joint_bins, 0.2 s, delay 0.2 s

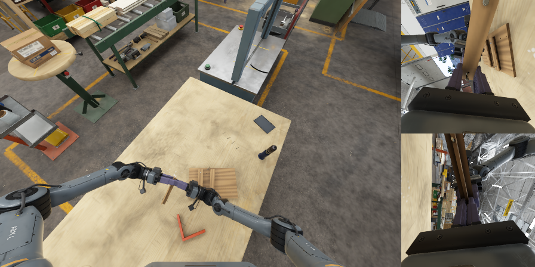R joints 9 16 -77 69 16 46 88, 300 135 163, 35 90 24, -46 -6 89, 6. L joints 45 53 -100 84 -20 56 82, 307 152 168, -22 -96 -20, 46 8 -88, 28. Torso joints 579. Base. Head 0 64. Camera 222 0 930, 44 0 -90, 0 -100 0

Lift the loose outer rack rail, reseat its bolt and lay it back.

128 128 128 128 128 128 128 18 128 128 128 128 128 128 128 0 128 128 128 128 128 128
